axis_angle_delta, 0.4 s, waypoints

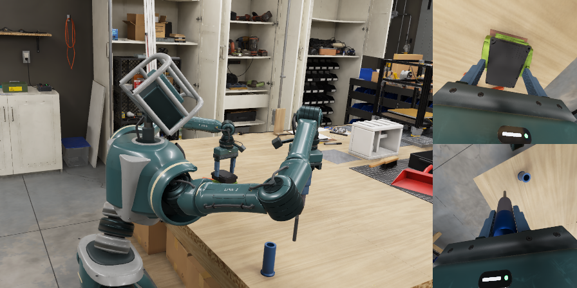R 370 -339 347, 0 0 -100, 18 98 0, 35. L 525 343 137, -1 1 -100, -98 -19 1, 80. Base. Camera -422 -1205 795, 48 83 -28, 87 -49 6

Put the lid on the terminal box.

right position: 0.0 0.0 0.1; gripper: 0.0
left position: -0.1 0.0 4.3; rotation: -0.17 -0.98 -0.08 0.1
